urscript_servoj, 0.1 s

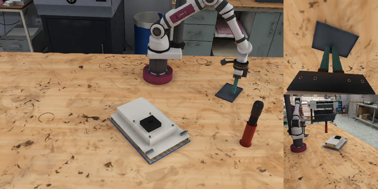R joints -68 45 99 -11 41 -10, 158 392 28, 0 0 -100, -92 39 0, 8. Camera 1276 -46 815, -80 -3 -60, -4 100 0
servoj([-1.1874, 0.7873, 1.7307, -0.1881, 0.7207, -0.1686])
rq_move(229)

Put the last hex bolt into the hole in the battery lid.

servoj([-1.1932, 0.7804, 1.7410, -0.1880, 0.7173, -0.0042])
rq_move(237)
